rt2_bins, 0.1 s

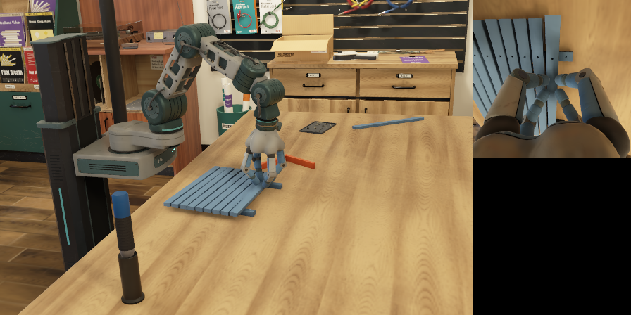R 582 -187 805, -10 5 -99, 60 -79 -10, 21, tips 0 -20 156, 21 0 155, 0 21 156, -20 0 155. Base. Camera 994 -1666 1400, -30 90 -32, 95 30 -5

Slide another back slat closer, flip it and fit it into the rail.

0 128 128 128 128 128 128 244 128 128 128 128 128 128 128 129 129 128 128 128 128 128 128
